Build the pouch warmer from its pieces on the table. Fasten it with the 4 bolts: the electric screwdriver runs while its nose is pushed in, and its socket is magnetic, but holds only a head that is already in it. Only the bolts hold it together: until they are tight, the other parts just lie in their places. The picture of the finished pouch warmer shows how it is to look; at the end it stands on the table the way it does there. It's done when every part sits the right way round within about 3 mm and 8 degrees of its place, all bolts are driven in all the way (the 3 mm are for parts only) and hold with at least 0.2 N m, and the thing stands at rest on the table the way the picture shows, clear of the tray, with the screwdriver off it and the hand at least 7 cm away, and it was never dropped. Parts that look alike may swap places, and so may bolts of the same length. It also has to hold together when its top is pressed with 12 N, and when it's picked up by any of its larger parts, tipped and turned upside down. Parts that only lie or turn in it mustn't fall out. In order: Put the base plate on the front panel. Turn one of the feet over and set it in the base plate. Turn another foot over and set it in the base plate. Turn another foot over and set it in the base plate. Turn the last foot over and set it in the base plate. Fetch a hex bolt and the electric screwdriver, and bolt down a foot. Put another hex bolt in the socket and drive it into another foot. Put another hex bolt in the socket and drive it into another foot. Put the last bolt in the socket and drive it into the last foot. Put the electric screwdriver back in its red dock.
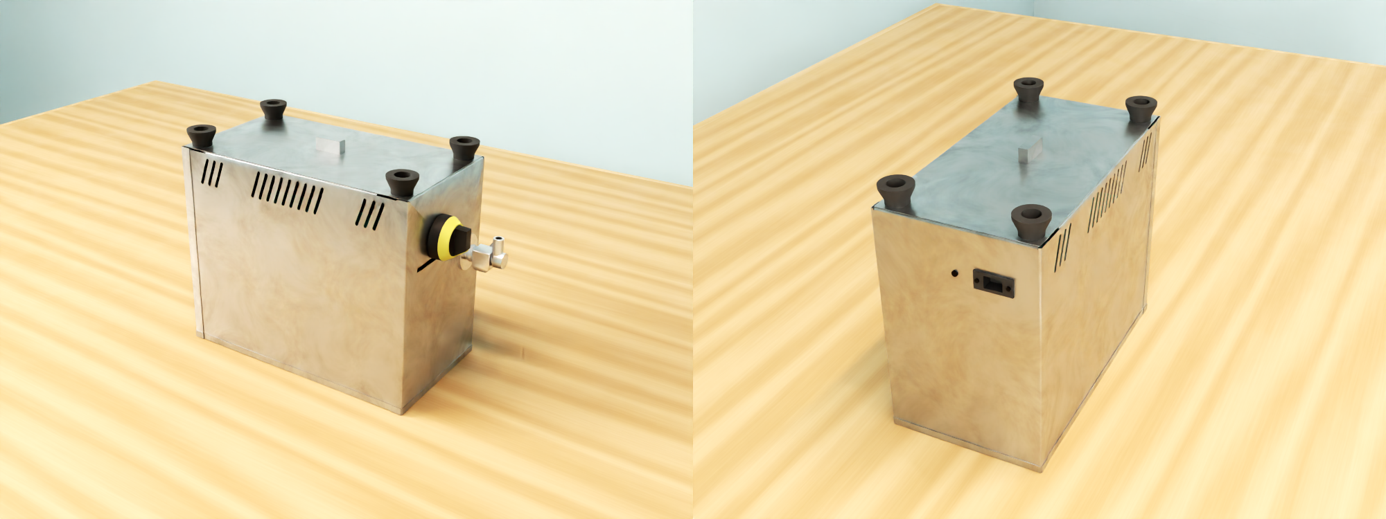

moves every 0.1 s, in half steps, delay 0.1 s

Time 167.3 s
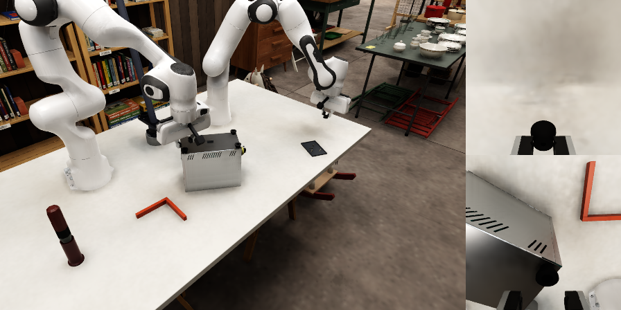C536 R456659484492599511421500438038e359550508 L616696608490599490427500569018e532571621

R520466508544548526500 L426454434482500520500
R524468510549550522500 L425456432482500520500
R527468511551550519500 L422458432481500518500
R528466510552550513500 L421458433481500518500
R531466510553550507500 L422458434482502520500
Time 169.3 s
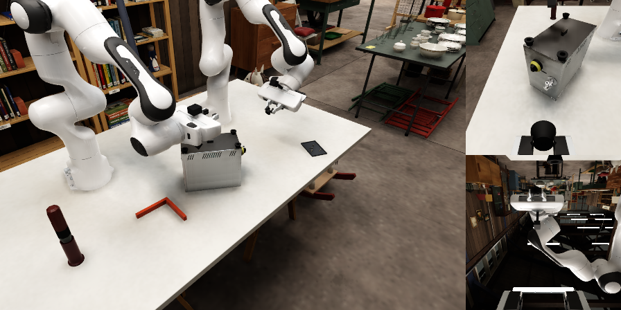C536 R480631491569499572428500569038e367551495 L533654538440551438428500569018e487551619

L424462433481500518500
L422462432481500518500
L420462431481500518500e481500489
L420462431481500518500
L424464433481500518500
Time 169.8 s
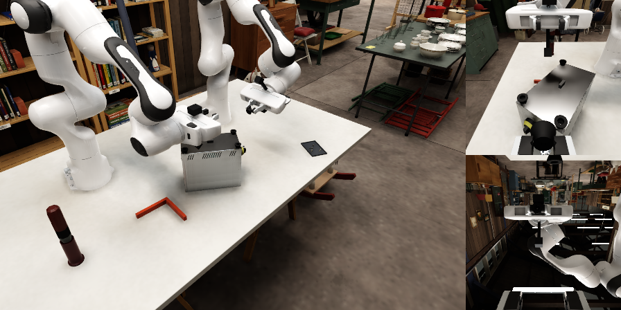C536 R480631491569499572428500569038e367551495 L513644520434530431428500569018e481550618

L424466433482500520500
L419466434482500520500
L421466437481500518500
L429466442482498517500
L446474452487498513500
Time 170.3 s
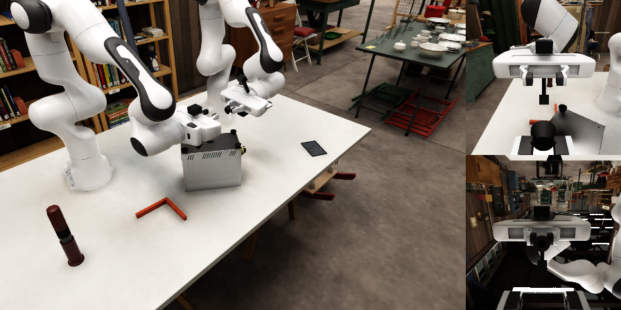C536 R480632491569499572428500569038e367551495 L493635503431508428428500570018e480550615

L462482465491500508500
L480490482493500504500
L493496493
hold
hold
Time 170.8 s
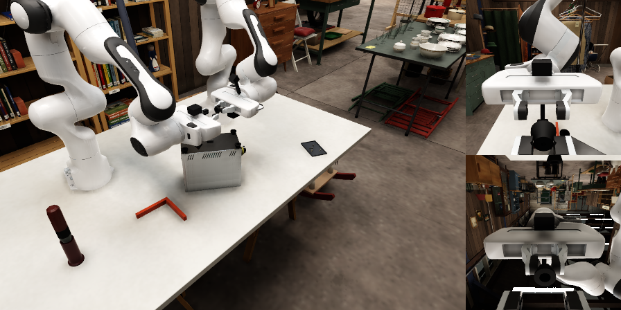C536 R480632491569499572428500569038e367551495 L486632497431500428428501569018e481551613

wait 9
R503500505
R509500513
R513498520
R516498520
R513498515
